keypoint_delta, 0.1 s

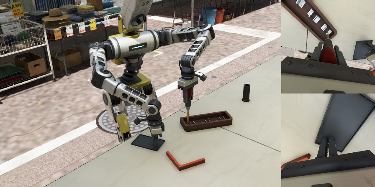R 18 914 1306, 0 100 0, -14 0 99, 6. L 201 757 1470, 1 100 -1, -71 0 -70, 34. Base. Camera 930, -3 43 90, 100 6 0

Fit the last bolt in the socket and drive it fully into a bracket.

R495500504499500505500500496 L500499500507500507493500493 B500500500
